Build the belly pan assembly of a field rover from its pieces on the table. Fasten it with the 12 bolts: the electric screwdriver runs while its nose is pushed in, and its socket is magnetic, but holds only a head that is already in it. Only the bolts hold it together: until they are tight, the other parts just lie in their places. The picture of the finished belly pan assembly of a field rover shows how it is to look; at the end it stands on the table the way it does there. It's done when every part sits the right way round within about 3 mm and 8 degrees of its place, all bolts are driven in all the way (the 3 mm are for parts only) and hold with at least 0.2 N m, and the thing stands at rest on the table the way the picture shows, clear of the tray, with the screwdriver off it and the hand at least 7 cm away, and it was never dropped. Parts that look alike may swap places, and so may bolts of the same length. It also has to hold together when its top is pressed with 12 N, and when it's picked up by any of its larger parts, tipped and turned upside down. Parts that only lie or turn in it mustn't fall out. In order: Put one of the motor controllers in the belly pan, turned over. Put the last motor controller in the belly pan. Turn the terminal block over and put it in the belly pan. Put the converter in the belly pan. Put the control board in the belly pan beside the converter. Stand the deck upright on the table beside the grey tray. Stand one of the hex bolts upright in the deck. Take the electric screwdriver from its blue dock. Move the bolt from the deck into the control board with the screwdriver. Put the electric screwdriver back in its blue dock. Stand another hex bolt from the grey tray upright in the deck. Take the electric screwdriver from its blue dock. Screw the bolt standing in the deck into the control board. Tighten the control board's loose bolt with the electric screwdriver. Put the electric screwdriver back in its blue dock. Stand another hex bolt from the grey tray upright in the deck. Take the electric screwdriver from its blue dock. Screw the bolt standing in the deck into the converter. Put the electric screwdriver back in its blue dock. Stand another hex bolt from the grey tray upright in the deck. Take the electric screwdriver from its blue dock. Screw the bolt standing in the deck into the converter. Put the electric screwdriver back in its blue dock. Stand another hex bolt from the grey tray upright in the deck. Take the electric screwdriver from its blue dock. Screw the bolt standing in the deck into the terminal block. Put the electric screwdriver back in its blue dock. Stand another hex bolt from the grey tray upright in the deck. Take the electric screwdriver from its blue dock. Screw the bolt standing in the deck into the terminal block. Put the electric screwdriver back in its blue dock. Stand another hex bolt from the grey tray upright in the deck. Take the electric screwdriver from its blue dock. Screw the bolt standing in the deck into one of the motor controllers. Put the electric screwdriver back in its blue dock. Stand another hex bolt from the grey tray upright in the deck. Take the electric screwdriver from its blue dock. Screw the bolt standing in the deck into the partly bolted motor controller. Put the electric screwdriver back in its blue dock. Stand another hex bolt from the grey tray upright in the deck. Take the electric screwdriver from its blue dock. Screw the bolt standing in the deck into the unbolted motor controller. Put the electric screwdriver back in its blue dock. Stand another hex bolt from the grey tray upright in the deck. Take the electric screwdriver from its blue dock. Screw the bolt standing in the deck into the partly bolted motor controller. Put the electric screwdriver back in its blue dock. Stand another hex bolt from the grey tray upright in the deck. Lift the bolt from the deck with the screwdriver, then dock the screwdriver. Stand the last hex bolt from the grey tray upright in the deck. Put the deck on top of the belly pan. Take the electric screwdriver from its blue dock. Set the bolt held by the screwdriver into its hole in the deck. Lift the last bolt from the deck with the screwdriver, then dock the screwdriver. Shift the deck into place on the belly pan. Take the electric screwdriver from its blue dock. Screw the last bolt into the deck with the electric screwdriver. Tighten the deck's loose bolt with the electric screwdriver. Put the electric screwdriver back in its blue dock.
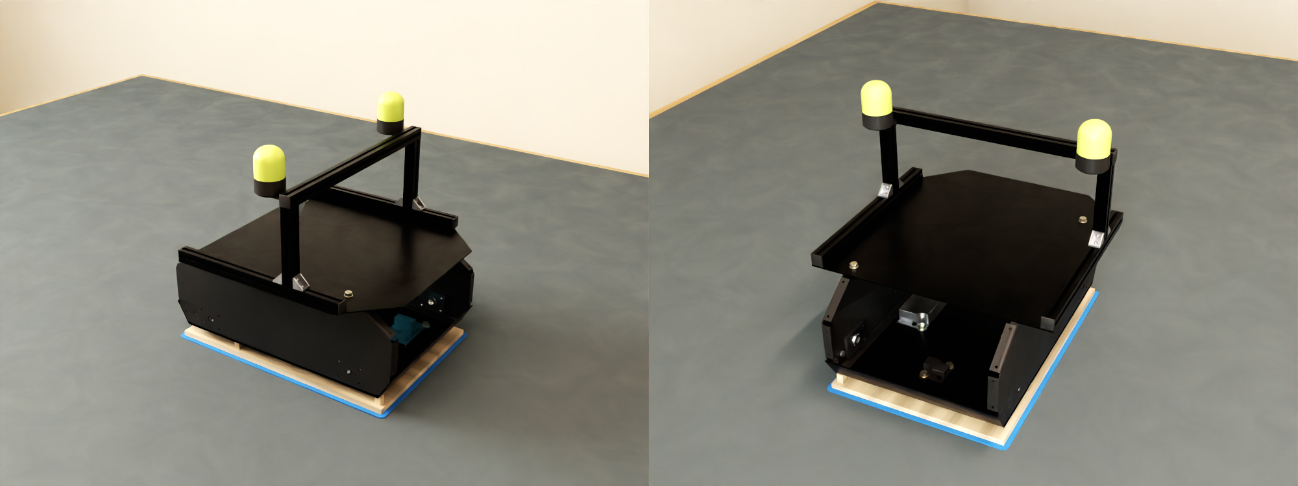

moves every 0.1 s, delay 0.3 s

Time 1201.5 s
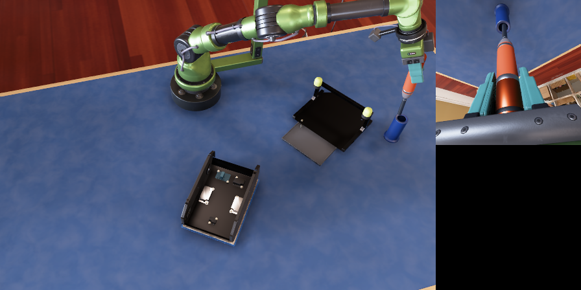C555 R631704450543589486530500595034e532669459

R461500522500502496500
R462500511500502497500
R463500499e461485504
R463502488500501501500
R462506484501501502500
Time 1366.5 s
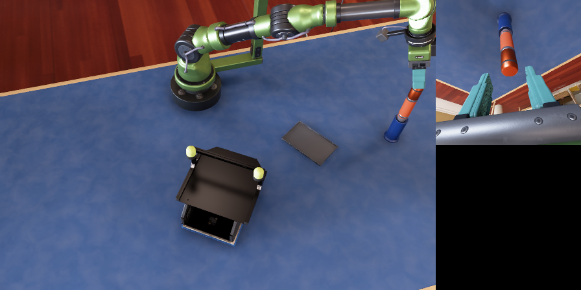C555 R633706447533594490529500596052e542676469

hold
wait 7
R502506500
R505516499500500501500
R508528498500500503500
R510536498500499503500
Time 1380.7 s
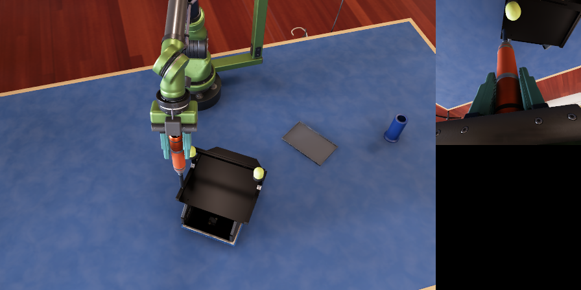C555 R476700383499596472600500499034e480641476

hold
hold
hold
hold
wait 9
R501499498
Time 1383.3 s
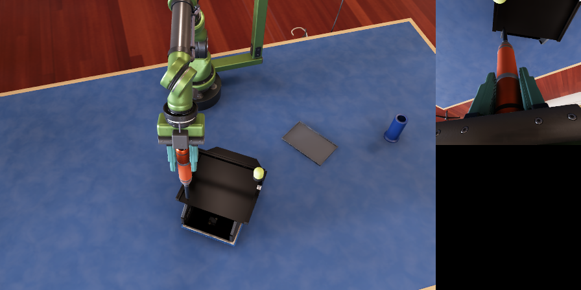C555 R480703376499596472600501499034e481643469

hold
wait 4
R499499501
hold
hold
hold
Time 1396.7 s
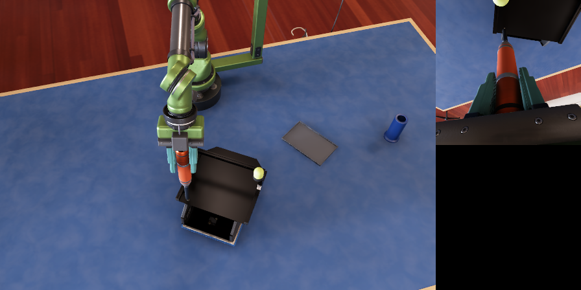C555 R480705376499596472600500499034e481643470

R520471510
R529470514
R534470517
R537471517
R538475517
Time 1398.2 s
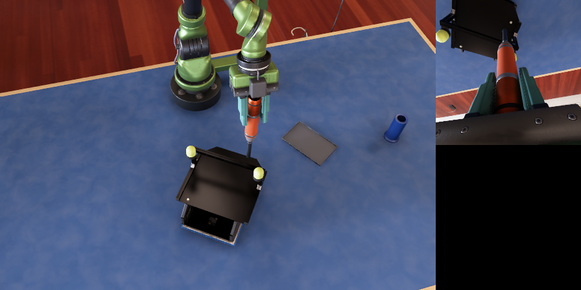C555 R520690399506596472597500524034e484639485

R499504501
hold
hold
hold
hold
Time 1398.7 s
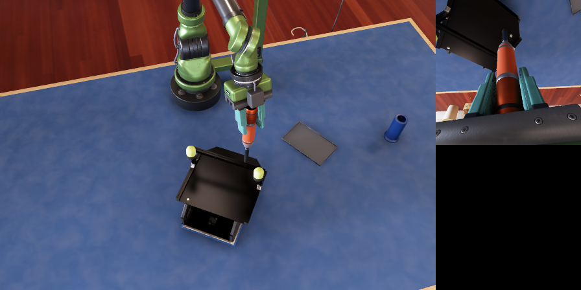C555 R519700402512596474591500542034e483639488

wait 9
R502500499
R505500496
R508500493
R511500492
R511501493
R509502494
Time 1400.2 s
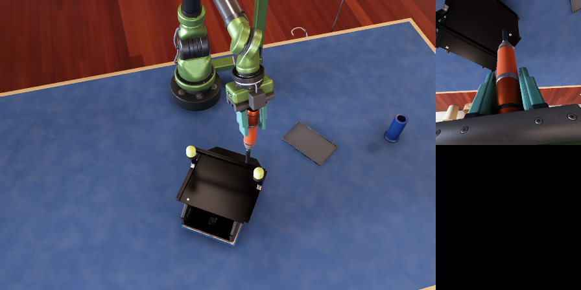C555 R521700400512596474591500541034e484639487

R506502495
R504502497
R502504499
R500506500
R500506500
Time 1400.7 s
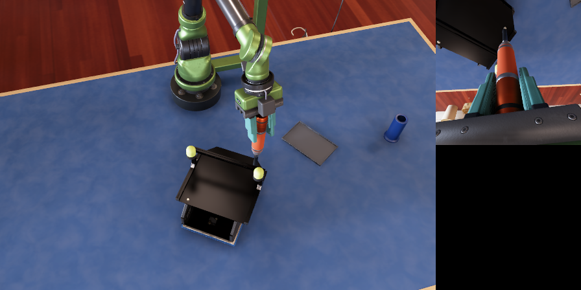C555 R525702397512596474591500541034e485640482

R500505499
R500505500
R499504501
R500503501
R500504500
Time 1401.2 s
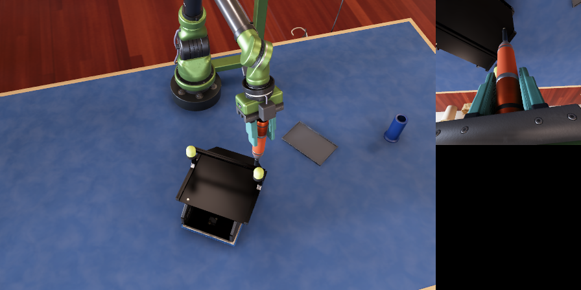C555 R526705396512596474591500541034e486640481

R500505500
R500505501
R500505501
R500505500
hold
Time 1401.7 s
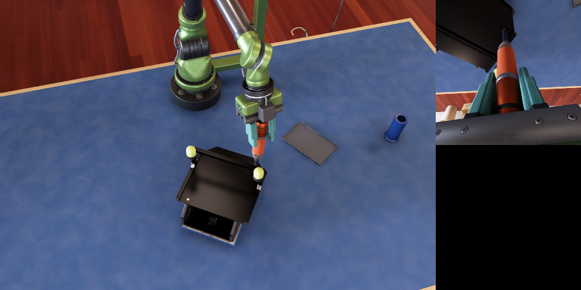C555 R525706397512596474591500541034e486640481

R500504499
R500504499
R501503499
hold
R501503500
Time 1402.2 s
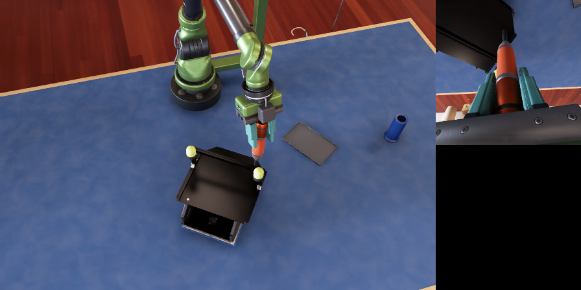C555 R525707397512596475591500541034e486640481

R500504501
hold
hold
R499504499
hold
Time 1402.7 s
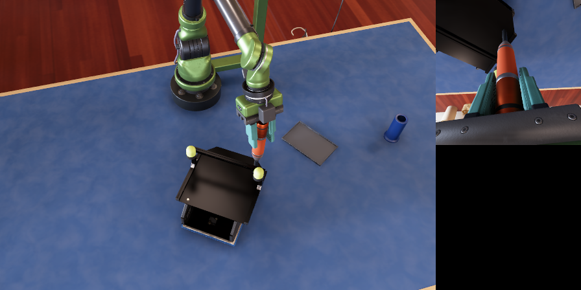C555 R526707397511596475591500541034e486640481

hold
hold
hold
hold
hold
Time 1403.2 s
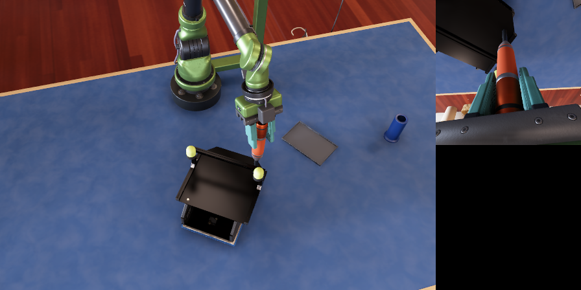C555 R525707397512596475591500541034e486640481

hold
hold
hold
R500503500
hold
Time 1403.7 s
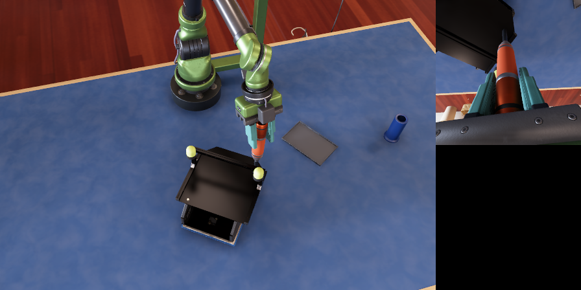C555 R525707397512596475591500542034e486640481

hold
R500502500
R500499500
R500496500
R500494500
R500491500
R500492500
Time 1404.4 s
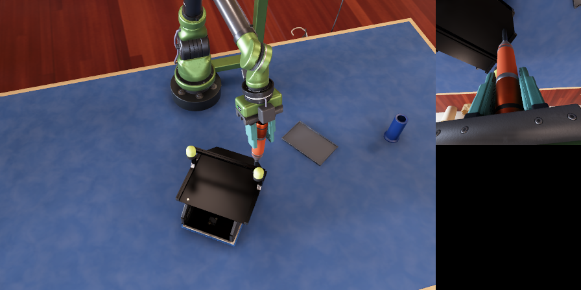C555 R525707397512596475591500541034e486640481

R500497500
hold
hold
hold
hold
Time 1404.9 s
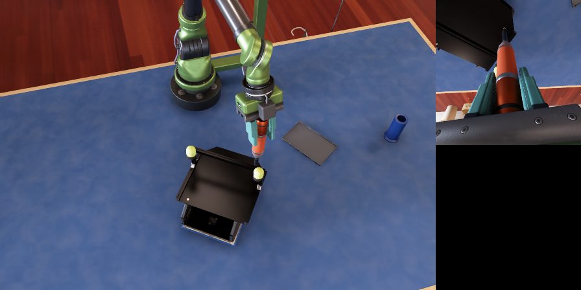C555 R525704397512596474591500541034e486640481

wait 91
R500496500
R501491500500499500500
R506487502500498500500
R515486504499497500500
R526489505499494499500
R536495507499491499500
R543499510498490499500
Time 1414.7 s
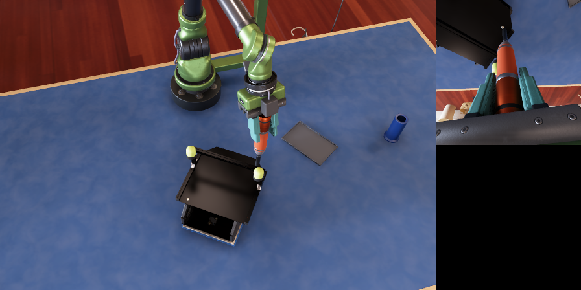C555 R527701397512596475590500543034e486640481

R546501512498490499500
R547501513498490498500
R547501515498489498500
R546501517498490498500
R546501518498490499500
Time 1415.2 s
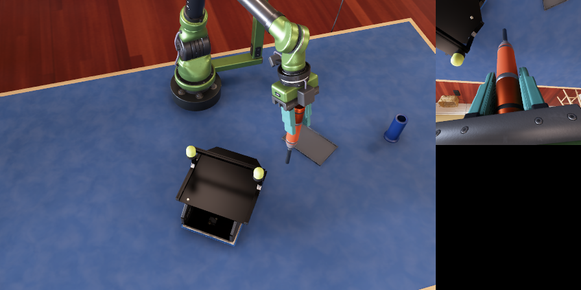C555 R549699402518595474582500558034e489641478

R546501519499490499500
R545501520499490498500
R544501521499490498500
R543501521498490498500
R542501522499490498500
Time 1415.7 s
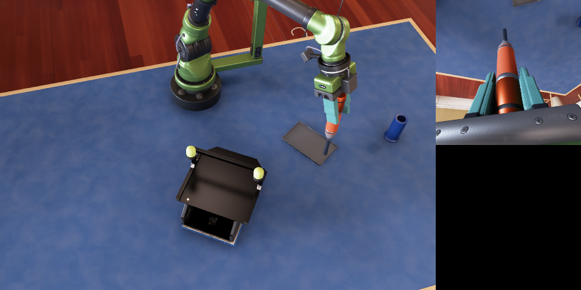C555 R575700412525594476569500572034e497644472

R541501522499490498500
R542501523499490498500
R542502525499491498500
R541502527499491497500
R540500527499490497500e523515496
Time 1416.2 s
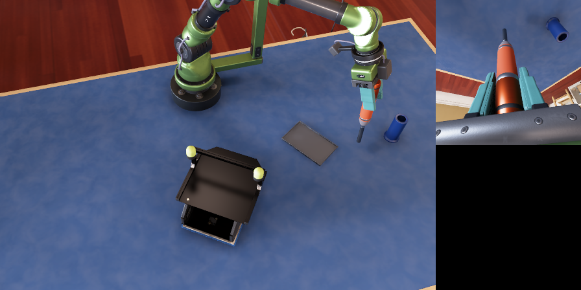C555 R598701424532592479554500584034e508648468

R539499527499490498500
R539500528499491498500
R535504527499492498500
R528508523499493498500
R519514516500495499500
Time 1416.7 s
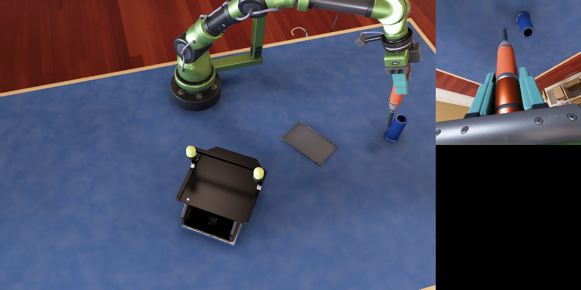C555 R621702438539591484538500593034e522657466

R511519508
R507522502501499501500
R506523500501499503500
R507522498501500505500
R508520498502500506500
